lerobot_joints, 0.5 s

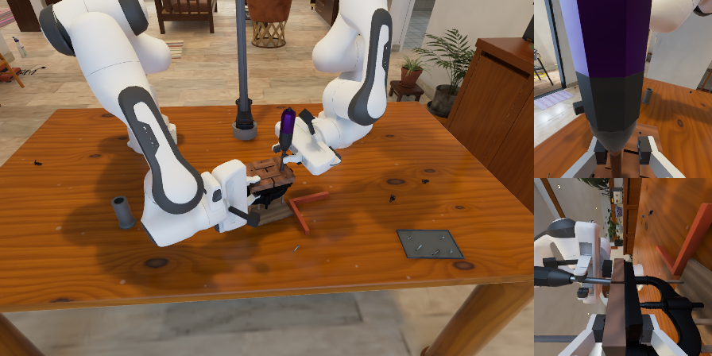R joints 4 45 18 108 71 85 -59, 495 23 133, -52 86 0, 0 0 -100, 34. L joints -14 3 31 158 130 72 20, 448 95 207, 43 -90 -8, -89 -43 12, 30. Camera 1118 3 669, -78 6 -63, 7 100 1
{"right_j1.pos": 3.7, "right_j2.pos": 45.4, "right_j3.pos": 18.2, "right_j4.pos": 107.7, "right_j5.pos": 71.3, "right_j6.pos": 85.4, "right_j7.pos": -59.3, "right_grip.pos": 42, "left_j1.pos": -13.6, "left_j2.pos": 3.5, "left_j3.pos": 31.4, "left_j4.pos": 158.4, "left_j5.pos": 130.2, "left_j6.pos": 72.0, "left_j7.pos": 19.8, "left_grip.pos": 38}

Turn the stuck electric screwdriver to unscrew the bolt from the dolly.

{"right_j1.pos": 3.7, "right_j2.pos": 45.4, "right_j3.pos": 18.2, "right_j4.pos": 107.6, "right_j5.pos": 71.3, "right_j6.pos": 85.4, "right_j7.pos": -59.3, "right_grip.pos": 0, "left_j1.pos": -15.1, "left_j2.pos": 6.6, "left_j3.pos": 29.4, "left_j4.pos": 155.1, "left_j5.pos": 118.6, "left_j6.pos": 74.4, "left_j7.pos": 22.1, "left_grip.pos": 38}
